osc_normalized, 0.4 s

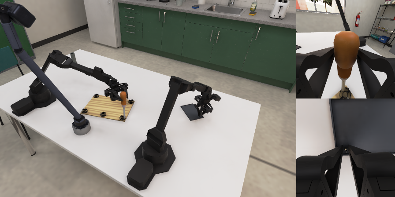R 483 -572 775, -1 1 -100, 63 77 0, 10. L 198 -184 938, -38 -91 -17, -92 38 2, 37. Camera -491 -757 1633, 68 40 -62, 52 -86 0

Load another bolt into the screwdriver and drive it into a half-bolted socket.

[0.004, 0.003, 0.000, 0.001, -0.004, 0.000, 0.94, -0.001, 0.008, -0.023, -0.001, -0.003, 0.002, 0.04]
